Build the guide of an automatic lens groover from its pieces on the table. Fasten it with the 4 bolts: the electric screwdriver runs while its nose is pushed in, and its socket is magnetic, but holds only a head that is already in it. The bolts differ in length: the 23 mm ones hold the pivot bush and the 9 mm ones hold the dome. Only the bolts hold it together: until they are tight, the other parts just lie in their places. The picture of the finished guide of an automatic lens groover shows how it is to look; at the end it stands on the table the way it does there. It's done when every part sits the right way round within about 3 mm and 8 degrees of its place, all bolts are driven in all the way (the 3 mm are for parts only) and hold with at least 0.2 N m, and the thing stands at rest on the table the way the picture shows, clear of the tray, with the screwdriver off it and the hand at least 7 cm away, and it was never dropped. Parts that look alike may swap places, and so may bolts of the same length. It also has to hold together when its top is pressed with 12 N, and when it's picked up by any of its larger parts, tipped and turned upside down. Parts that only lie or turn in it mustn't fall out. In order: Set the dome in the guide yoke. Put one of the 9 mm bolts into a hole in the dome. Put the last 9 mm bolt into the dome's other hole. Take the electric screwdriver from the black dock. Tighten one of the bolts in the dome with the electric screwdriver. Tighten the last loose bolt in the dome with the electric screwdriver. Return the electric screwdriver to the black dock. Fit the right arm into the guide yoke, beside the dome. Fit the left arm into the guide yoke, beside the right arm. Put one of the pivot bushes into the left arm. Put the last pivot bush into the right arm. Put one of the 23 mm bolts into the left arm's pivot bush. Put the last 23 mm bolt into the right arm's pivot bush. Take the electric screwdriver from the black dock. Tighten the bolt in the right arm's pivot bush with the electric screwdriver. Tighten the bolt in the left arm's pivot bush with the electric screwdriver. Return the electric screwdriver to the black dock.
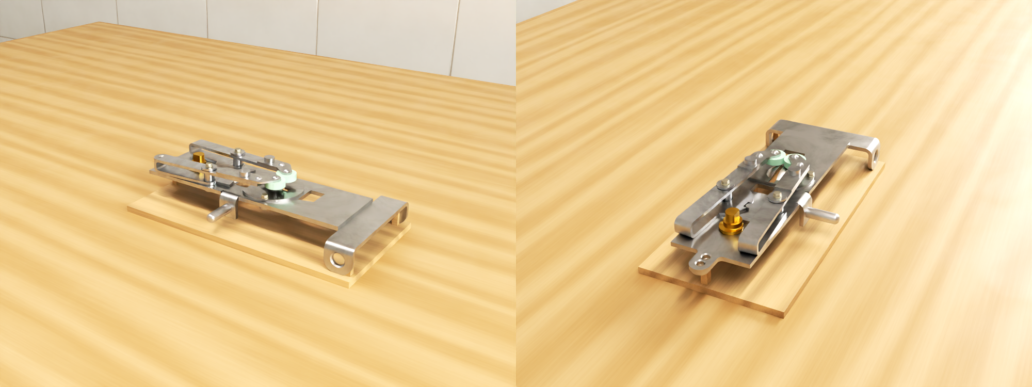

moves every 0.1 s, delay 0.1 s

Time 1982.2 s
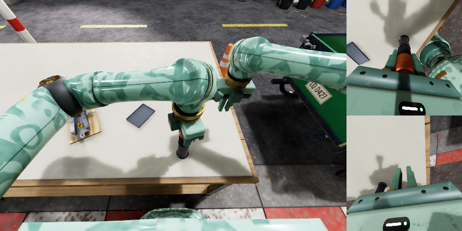C555 R544604333500600500600500503014e605542294 L505597300501600499529499404036e434558306

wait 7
L499499499
L499499499500500500520
hold
L499500499
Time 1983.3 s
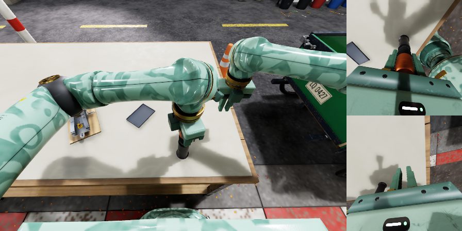C555 R544604333500600500600500503014e605542295 L505597300501600499529499404050e434558306

hold
hold
hold
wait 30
L500493500
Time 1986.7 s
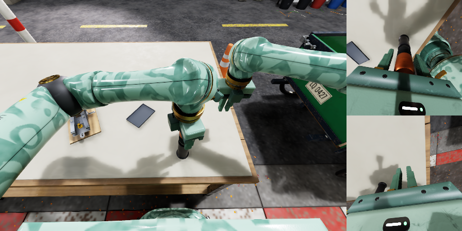C555 R544604333500600500600500503014e605542295 L505597300500600499529499404056e434557306

L499482500
L499474500
L500471500
L501471500e503476504
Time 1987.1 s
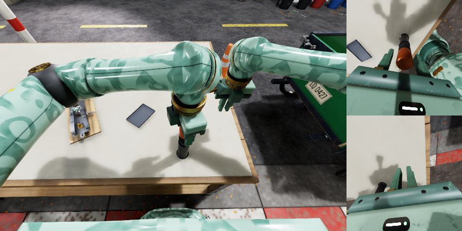C555 R544604333500600500600500503014e605542295 L505588300501600499529499404056e434548308

L501470500
L500471499
L500473498
L500481499
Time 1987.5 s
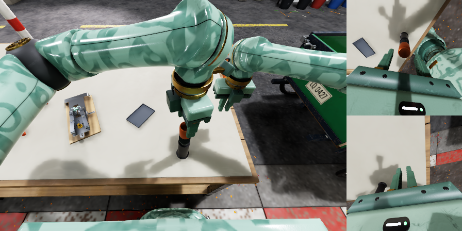C555 R544603333500600500600500503014e605542295 L505575300501600499529499404056e435537309

L500491499
hold
hold
hold
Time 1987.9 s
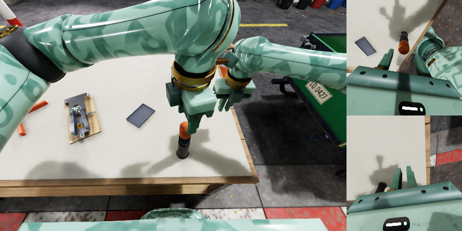C555 R544603333500600500600500503014e605542295 L505573300501600499529499404056e435535309

hold
hold
hold
hold
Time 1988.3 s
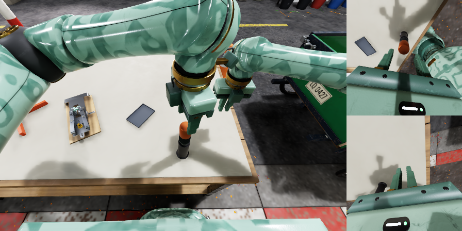C555 R544603333500600500600500503014e605542295 L505573300500600499529499404056e435535309

hold
hold
hold
hold
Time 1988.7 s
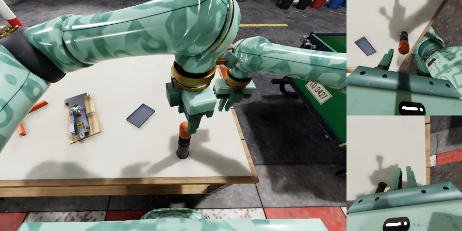C555 R544603333500600500600500503014e605542295 L505573300500600499529499404056e435535309

done
